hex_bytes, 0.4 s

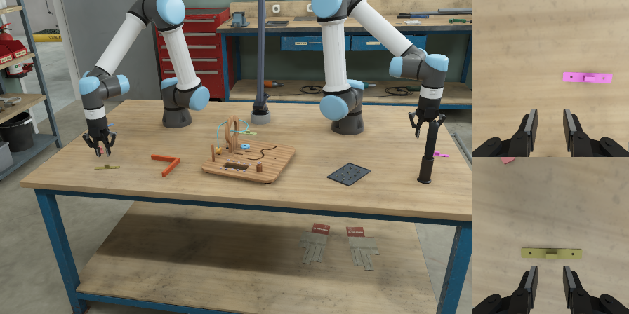R -573 716 1505, -1 100 0, 100 1 2, 30. L 697 688 1481, -1 100 1, 96 2 -26, 31. Camera 796, -2 46 89, 100 5 0

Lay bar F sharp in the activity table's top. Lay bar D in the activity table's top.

7FF804802800800800A5B921A769218057F880FA47
